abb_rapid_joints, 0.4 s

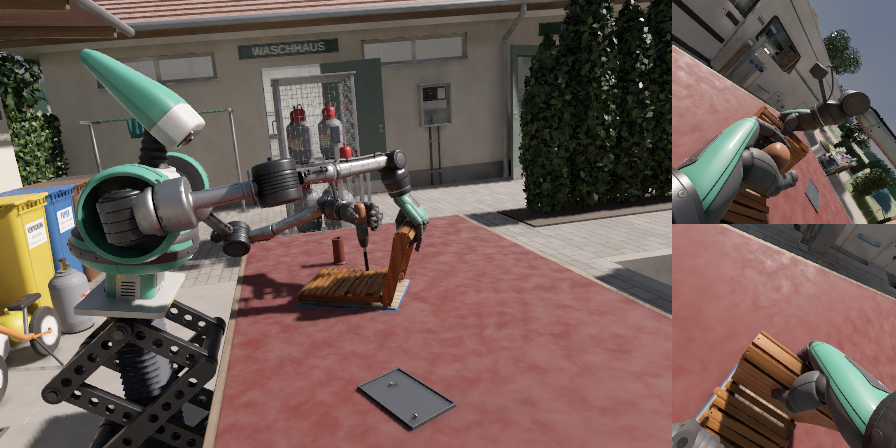R joints 108 -2 -100 34 93 -78 61, 675 7 144, -33 24 -91, 85 -35 -39, 0, tips 18 34 125, 21 47 122, 4 44 123, -11 46 119, -27 84 110. L joints 38 33 -18 95 105 -47 31, 584 77 210, -14 -99 -4, -99 14 3, 29, tips 15 -24 125, 21 -68 125, 4 -68 125, -12 -69 121, -27 -71 109. Torso joints 181. Base. Camera 359 -1144 481, 12 97 -22, 99 -14 -9
T_ROB_R: MoveAbsJ [108.1,-1.8,-100.3,33.9,93.0,-78.0,61.1], vmax, fine, tool0;
T_ROB_R: g_MoveTo 0.0;
T_ROB_R: Set_thumb [17.7,33.7,125.0];
T_ROB_R: Set_index [21.0,47.2,122.2];
T_ROB_R: Set_middle [4.1,44.4,123.2];
T_ROB_R: Set_ring [-11.4,45.8,119.1];
T_ROB_R: Set_little [-27.3,84.1,109.8];
T_ROB_L: MoveAbsJ [37.7,32.7,-17.8,95.4,105.1,-47.1,30.7], vmax, fine, tool0;
T_ROB_L: g_MoveTo 29.4;
T_ROB_L: Set_thumb [14.8,-23.6,124.8];
T_ROB_L: Set_index [21.1,-68.1,125.3];
T_ROB_L: Set_middle [3.9,-67.9,125.3];
T_ROB_L: Set_ring [-12.4,-68.8,121.3];
T_ROB_L: Set_little [-27.2,-70.9,109.3];
Set_torso [181.0];
Set_base [0.0,0.0,0.0];

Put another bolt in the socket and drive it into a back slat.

T_ROB_R: MoveAbsJ [108.4,-1.3,-101.0,35.8,92.0,-77.0,62.6], vmax, fine, tool0;
T_ROB_R: Set_thumb [21.0,80.8,97.8];
T_ROB_R: Set_index [19.2,30.7,113.9];
T_ROB_R: Set_middle [5.2,37.5,118.4];
T_ROB_R: Set_ring [-11.1,45.3,119.0];
T_ROB_R: Set_little [-27.7,84.7,109.7];
T_ROB_L: MoveAbsJ [38.0,32.6,-17.9,95.0,105.3,-47.5,30.5], vmax, fine, tool0;
T_ROB_L: g_MoveTo 27.5;
T_ROB_L: Set_thumb [15.5,-26.1,124.5];
T_ROB_L: Set_index [21.3,-67.2,125.5];
T_ROB_L: Set_middle [3.9,-67.7,125.4];
T_ROB_L: Set_ring [-12.5,-68.7,121.3];
T_ROB_L: Set_little [-27.3,-71.1,109.4];
Set_base [-0.2,0.0,0.0];
